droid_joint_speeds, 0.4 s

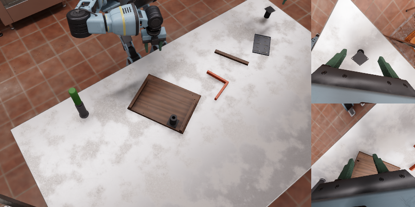R joints 144 46 -102 117 -75 87 95, 447 -194 941, -1 0 -100, 43 90 0, 56. L joints 104 67 -57 52 74 -99 -80, 510 671 867, 0 0 -100, 88 47 0, 94. Torso joints 336. Base. Camera 1158 -704 1961, -39 29 -88, 59 81 1

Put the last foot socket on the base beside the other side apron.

[0.00, 0.00, 0.00, 0.00, 0.00, 0.00, 0.00, 0.49, -0.04, -0.02, -0.01, 0.16, 0.03, 0.00, -0.79, 0.34, 0.000, 0.000, 0.000, 0.000]
